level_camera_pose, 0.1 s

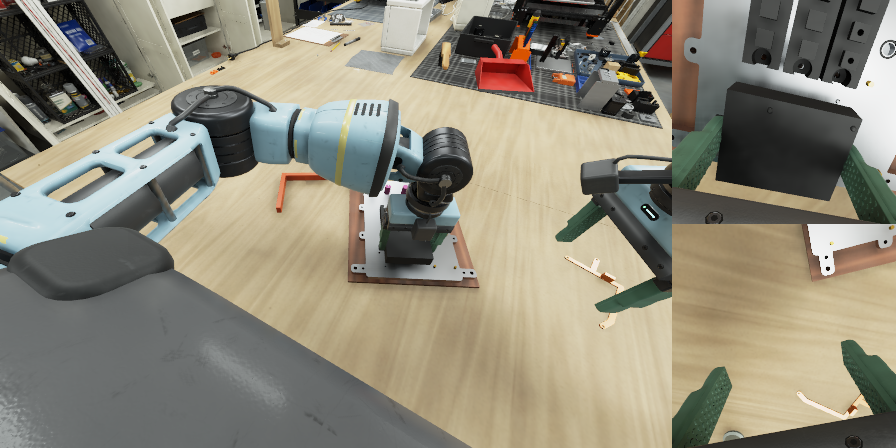R 327 290 156, 0 100 0, 6 0 100, 91. L 146 430 283, -1 100 0, 100 1 -5, 90. Base. Head 28 52. Camera 490, 0 79 61, 100 0 0
R582573289500600500506500600091 L537608321499600500600501495090 B500500500 E500500

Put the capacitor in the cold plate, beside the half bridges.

L537611321499600500600501495080
